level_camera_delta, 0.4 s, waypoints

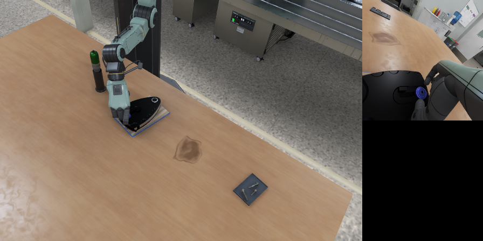R -164 954 792, 3 100 -1, 13 -1 -99, 27, tips 22 25 129, 22 89 130, 8 53 82, -14 49 74. Base. Camera 998, 6 77 63, 100 -7 0

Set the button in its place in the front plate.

R500492501500500500493t500505499i500496499m500499503r500500502 B500500500
